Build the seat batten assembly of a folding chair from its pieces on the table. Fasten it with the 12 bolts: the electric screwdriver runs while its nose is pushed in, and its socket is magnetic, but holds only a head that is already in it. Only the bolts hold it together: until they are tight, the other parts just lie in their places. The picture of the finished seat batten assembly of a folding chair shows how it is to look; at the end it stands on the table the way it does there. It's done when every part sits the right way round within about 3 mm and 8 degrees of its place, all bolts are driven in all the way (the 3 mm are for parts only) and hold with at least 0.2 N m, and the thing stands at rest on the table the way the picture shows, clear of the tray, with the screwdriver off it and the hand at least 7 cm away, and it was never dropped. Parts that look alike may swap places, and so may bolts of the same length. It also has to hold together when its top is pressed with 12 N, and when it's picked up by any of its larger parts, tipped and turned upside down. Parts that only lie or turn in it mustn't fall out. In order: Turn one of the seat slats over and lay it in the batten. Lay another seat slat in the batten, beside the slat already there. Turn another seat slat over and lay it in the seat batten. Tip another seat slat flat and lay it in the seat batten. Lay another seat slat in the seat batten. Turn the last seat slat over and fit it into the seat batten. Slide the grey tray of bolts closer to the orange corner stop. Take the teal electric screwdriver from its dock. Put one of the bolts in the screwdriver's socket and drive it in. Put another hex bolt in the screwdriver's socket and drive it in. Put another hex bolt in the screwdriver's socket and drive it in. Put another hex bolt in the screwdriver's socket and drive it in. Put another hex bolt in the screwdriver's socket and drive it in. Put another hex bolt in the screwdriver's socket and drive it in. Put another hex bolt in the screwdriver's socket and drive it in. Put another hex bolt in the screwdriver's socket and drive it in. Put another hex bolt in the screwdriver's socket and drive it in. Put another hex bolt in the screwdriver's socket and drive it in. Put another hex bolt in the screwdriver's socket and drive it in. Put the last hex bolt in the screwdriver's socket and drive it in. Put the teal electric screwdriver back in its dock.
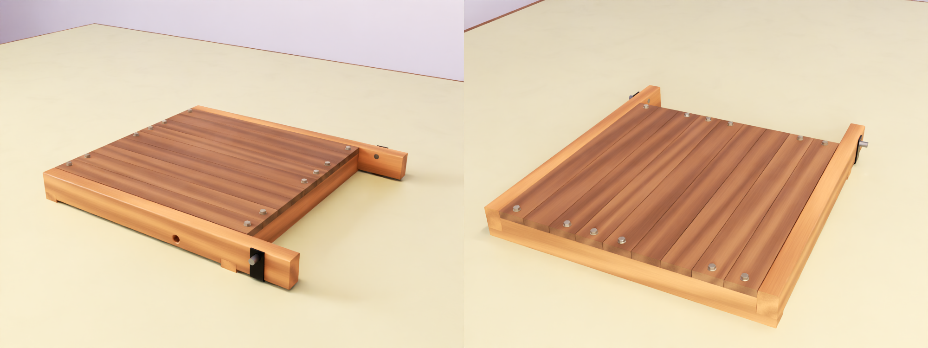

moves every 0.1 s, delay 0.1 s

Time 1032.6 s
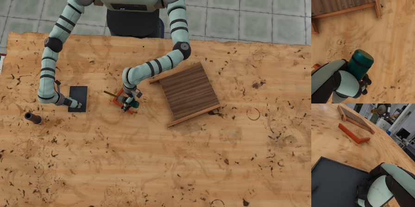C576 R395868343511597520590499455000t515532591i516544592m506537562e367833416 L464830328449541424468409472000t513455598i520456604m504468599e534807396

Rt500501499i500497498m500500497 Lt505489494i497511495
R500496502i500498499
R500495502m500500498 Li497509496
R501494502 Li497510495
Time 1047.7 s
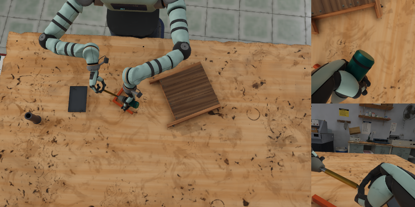C576 R435837353552572455447486416000t515532590i516543592m506537559e360831420 L464830328449541424468409472000t512456599i518460602m504469598e534807396

R501500501
R501500501
hold
R501499501
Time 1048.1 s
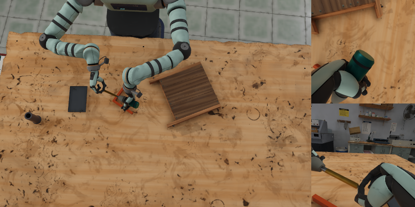C576 R436838352552572455447486416000t515532590i516543592m506537559e361831420 L464830328449541424468409472000t512456599i518460602m504469598e534807396

hold
R501498501500501501500 Li498510495
R500498501501501503500 Lm499502498
R501497501503501505500 Li498509495
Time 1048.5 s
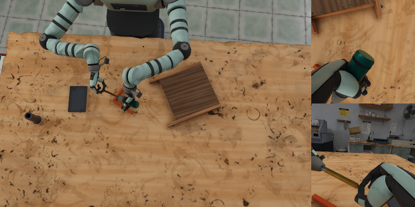C576 R436838352551573455447486417000t515532590i516543592m506537559e361831420 L464830328449541424468409472000t513456599i520460602m504469598e534807396

R501496501504501507500 Li496506497
R502496502504501508500 Lt505489495i497508496m500503498
R502496502505501508500 Lt507488494i499511495
R501495501505501508500 Li498510495m500502499
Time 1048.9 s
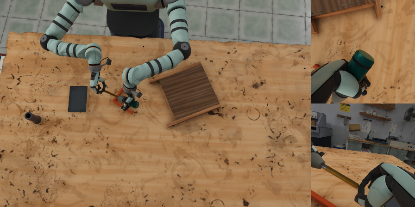C576 R436838352542581459447485416000t515532590i516543592m506537559e365827416 L464830328449541424468409472000t512456599i518460602m504469597e534807396

R502495501504501508500
R502496501504502507500 Li497509496
R502496501504502507500 Li496506497
R501496501504501507500 Li496505498
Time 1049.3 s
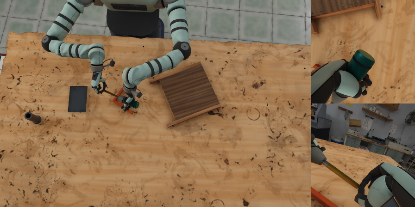C576 R436837353532588464447485417000t515532590i516543592m506537559e369823413 L464830328449541424468409472000t514456599i521460602m504469597e534807396

R501496502504501506500 Li496507497
R501496501503501505500 Lt505489495i497510495
R501497501
Li497511494m500502499
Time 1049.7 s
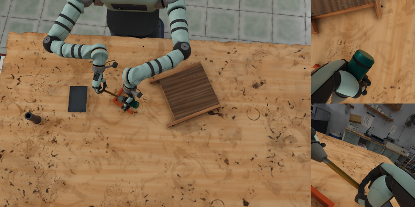C576 R435836353524592468447485416000t514532590i516543592m506537559e371820411 L464830328449541424468409472000t512456599i518459602m504469597e534807396

hold
R500498502499500498500 Lt506489494i497509495
R499500502496499494500 Li496506497
R497500503494498491500 Li496506498
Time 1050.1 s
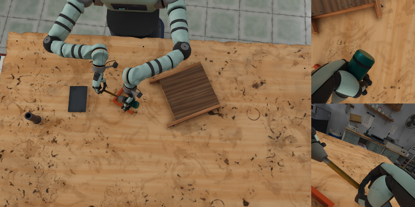C576 R435837353526591467447485417000t515532590i516543592m506537559e369822412 L464830328449541424468409472000t514455598i522460601m504469598e534807396

R493501506494498490500 Lt504490495i496507497
R491502507494498490500 Li496510495
R491502507495499492500
R493501505497499495500 Li496509496
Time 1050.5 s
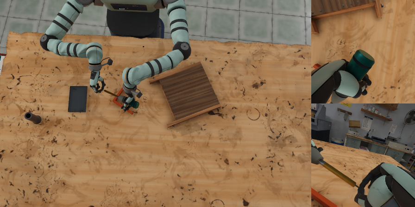C576 R433838354540582460447485416000t515533590i516542592m506537559e362827418 L464830328449541424468409472000t514455598i521460602m504469598e534807396

R497500503498499497500 Li495507497
R500499501499500499500
Li496510495
Li498512494
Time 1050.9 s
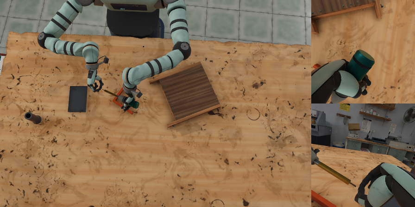C576 R431838355543580458447485416000t515533590i516542591m506537559e360828420 L464830328449541424468409472000t512455598i518458603m504469598e534807396

Li499513493
R500498502 Lm500501500
Li499511494
Li498510495m500502499
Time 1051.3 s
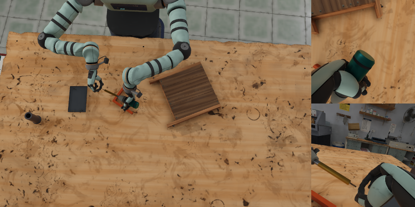C576 R431838355543580458447485416000t515533590i516542591m506537559e360828420 L464830328449541424468409472000t512455598i518460602m504469598e534807396

hold
hold
hold
hold
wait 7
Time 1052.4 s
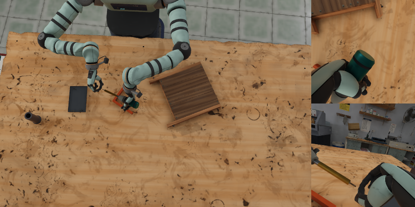C576 R431838355543580458447485416000t515533590i516542591m506537559e360828420 L464830328449541424468409472000t512455598i519460602m504469598e534807396

hold
hold
hold
hold
hold
hold
hold
hold
hold
hold
Lm499503498
hold
hold
Lt506490495
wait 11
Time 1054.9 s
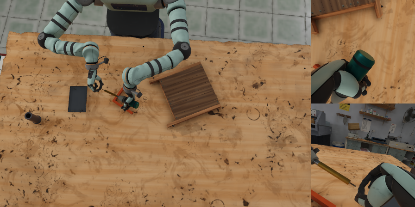C576 R431838355543580458447485416000t515533590i516542591m506537559e360828420 L464830328449541424468409472000t513456598i519460602m504469597e534807396

hold
hold
hold
hold
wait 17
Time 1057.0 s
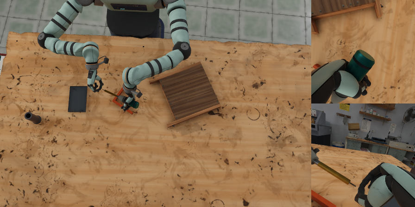C576 R431838355543580458447485416000t515533590i516542591m506537559e360828420 L464830328449541424468409472000t513456598i519460602m504469597e534807396

Le495511499
Le492518499
hold
Le495507500
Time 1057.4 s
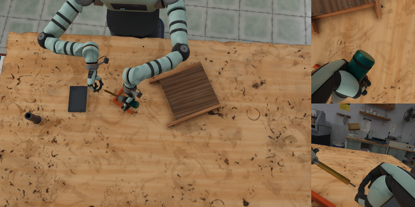C576 R431838355543580458447485416000t515533590i516542591m506537559e360828420 L464830328449541424468409472000t513456598i519460602m504469597e532811396

hold
Lt505490496
hold
hold
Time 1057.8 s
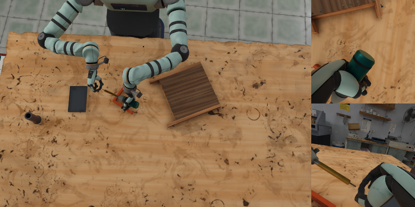C576 R431838355543580458447485416000t515533590i516542591m506537559e360828420 L464830328449541424468409472000t512456599i519460602m504469597e532812396

Lt505489495
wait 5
Lm500502499
hold
hold
hold
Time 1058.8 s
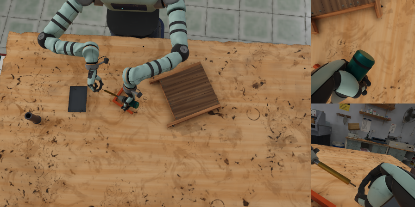C576 R431838355543580458447485416000t515533590i516542591m506537559e360828420 L464830328449541424468409472000t512456599i519460602m504469598e532812396

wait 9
R498499503 L504496500
R491501507 L513494495e505495500
R484503511 L518492492
R482504511e483497517 L512494496
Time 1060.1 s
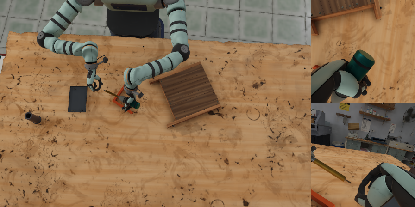C576 R428839356543580458447485416000t515533590i516542591m506537559e356828424 L467829326449541424468409472000t512456599i519460602m504469598e535811396

R485502510
R492500507
hold
hold
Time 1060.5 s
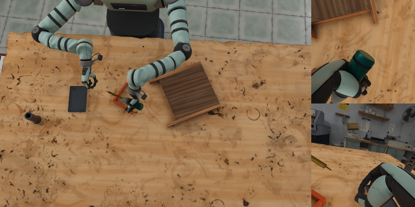C576 R423841360543580458447485417000t515533590i516542591m506537559e352827428 L469828325449541424468409472000t512456599i519460602m504469598e535810397

hold
hold
B499502500
B496510500
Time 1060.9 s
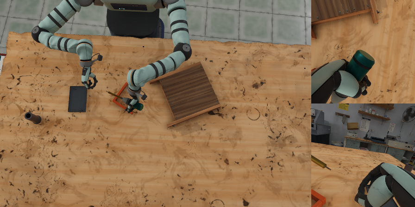C576 R423841360543580458447485416000t515533590i516542591m506537559e352827428 L469828325449541424468409472000t512456599i519460602m504469598e535810397

B492522500
B487534500
B482544500
B479551500
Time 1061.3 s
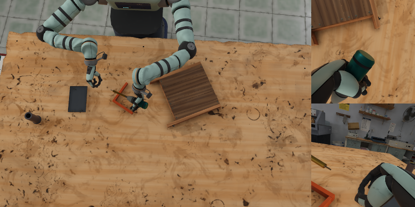C576 R434841363543580458447485416000t515533590i516542591m506537559e367827433 L480828328449541424468409472000t512456599i519460602m504469598e550810402

B478555500
R499499501 B478555500
B480552500
B482546500
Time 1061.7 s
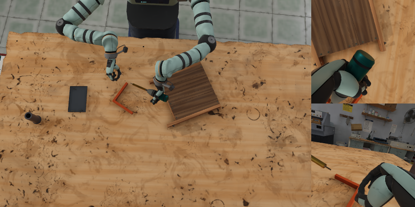C576 R459841372543580458447485417000t515533590i516542591m506537559e391827442 L505828338449541424468409472000t512456599i519460602m504469598e574810410

B485537500
B490526500
B495514500
hold
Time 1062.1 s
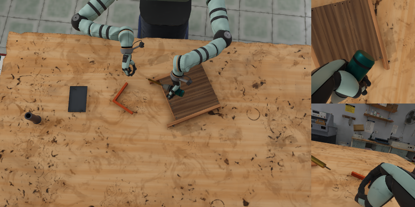C576 R475840377543580458447485417000t515533590i516542591m506537559e403827446 L521828343449541424469409472000t512456599i519460602m504469598e586810414

hold
hold
hold
hold
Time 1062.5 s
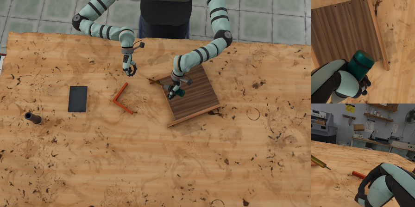C576 R474841377543580458447485417000t515533590i516542591m506537559e403827446 L520828342449541424468409472000t512456599i519460602m504469598e586810414

hold
hold
hold
hold
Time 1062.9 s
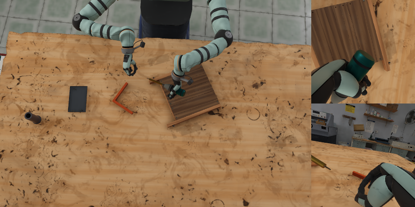C576 R474841377543580458447485417000t515533590i516542591m506537559e403827446 L520828342449541424468409472000t512456599i519460602m504469598e586810414

hold
hold
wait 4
L503497502500501500500
L505497504498503500500
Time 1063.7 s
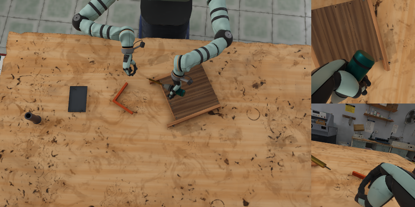C576 R474841377543580458447485417000t515533590i516542591m506537559e403827446 L520828343449541424468409472000t512456599i519460602m504469598e587810414

L509496506496506500500
L514495507494509499500
L518495509492513499500
L520495510491515499500
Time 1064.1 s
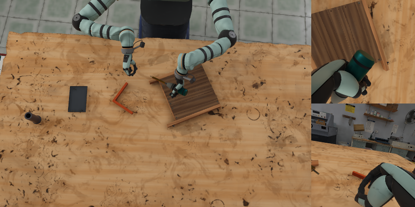C576 R474841377543580458447485417000t515533590i516542591m506537559e403827446 L524827345441536427465408483000t512456599i519460602m504469598e597813416

L521495510491516499500
L522495510490516499500
L522494509490516499500
L521494508490516499500
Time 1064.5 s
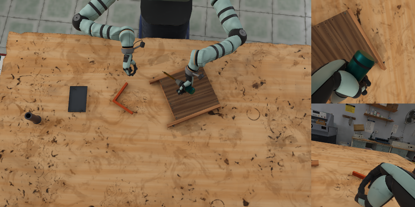C576 R474841377543580458447485416000t515533590i516542591m506537559e403827446 L533825349425526439462408507000t512456599i519460602m504469598e611817422

L520494508490516499500
L521494509490516499500
L521493509490516499500
L521494508490516499500
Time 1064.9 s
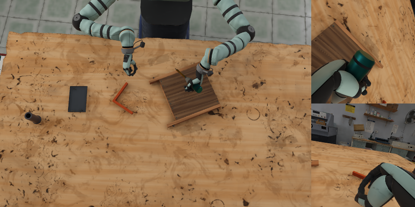C576 R474841377543580458447485416000t515533590i516542591m506537559e403827446 L542824353413519455465411530000t512456599i519460602m504469598e622820429

L521495508490516499500
L521494509490516499500
L520493510490516499500
L519494510490516499500
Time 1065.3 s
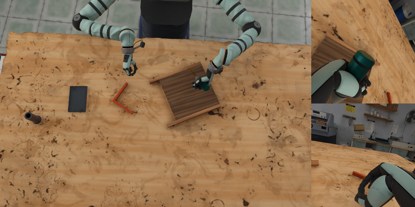C576 R474841377543580458447485417000t515533590i516542591m506537559e403827446 L551822357404515475474418551000t512456599i519460602m504469598e629822436

L518496509490515499500
L517498509491514499500
L514503508493512499500
L510508505495508500500
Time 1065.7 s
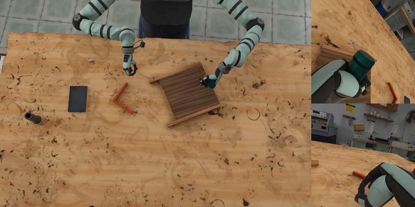C576 R474841377543580458447485417000t515533590i516542591m506537559e403827446 L559821361401514494486427567000t512456599i519460602m504469598e633825441

L505510503497504500500
L501510502499502499500
L499506501
L499502501
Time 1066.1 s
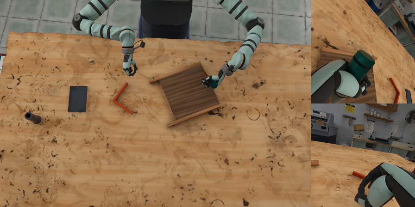C576 R474841377543580458447485417000t515533590i516542591m506537559e403827446 L561826362401514500490430570000t512456599i519460602m504469598e634827442

hold
hold
L500498501
hold
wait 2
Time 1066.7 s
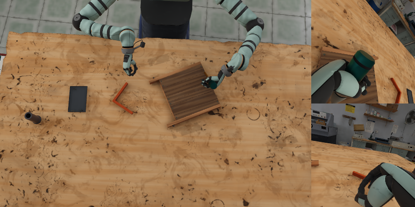C576 R474841377543580458447485417000t515533590i516542591m506537559e403827446 L561827362401514500490429570000t512456599i519460602m504469598e634828442

hold
hold
hold
hold
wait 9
